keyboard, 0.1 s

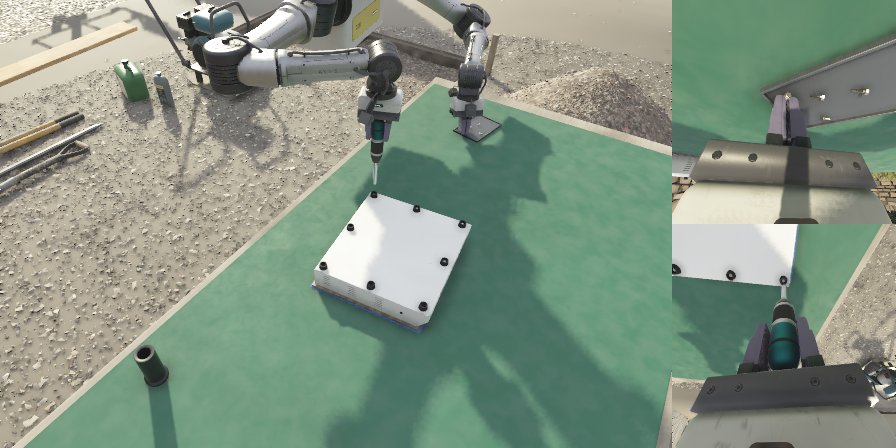R 97 617 934, 0 100 0, -98 0 20, 31. L 420 859 1316, 1 98 -21, 100 0 8, 2. Base. Camera 878, 0 70 71, 100 1 0

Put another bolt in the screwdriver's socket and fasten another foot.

R> d4 r1 w1 q1 x31 L> r8 e1 x2
